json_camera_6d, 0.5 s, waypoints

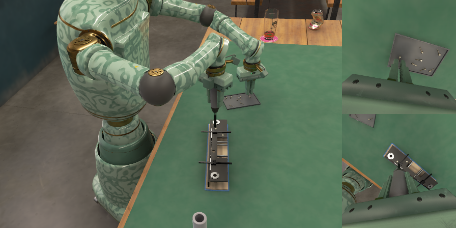R 155 -45 1134, 8 78 62, 69 40 -60, 33. L 344 -99 1415, 8 79 61, -98 18 -11, 7. Base. Camera 856, -9 -78 -62
{"right": {"position": [0.155, -0.045, 1.134], "rotation": [0.716, -0.478, 0.509, 0.693, 0.402, -0.599], "gripper": 0.033}, "left": {"position": [0.344, -0.099, 1.415], "rotation": [0.197, 0.590, -0.783, -0.977, 0.184, -0.108], "gripper": 0.007}, "base": [0.000, 0.000, 0.000]}

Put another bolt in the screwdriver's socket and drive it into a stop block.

{"right": {"position": [0.153, -0.045, 1.134], "rotation": [0.716, -0.478, 0.509, 0.693, 0.400, -0.600], "gripper": 0.001}, "left": {"position": [0.344, -0.099, 1.415], "rotation": [0.198, 0.591, -0.782, -0.977, 0.183, -0.108], "gripper": 0.008}, "base": [0.000, 0.000, 0.000]}
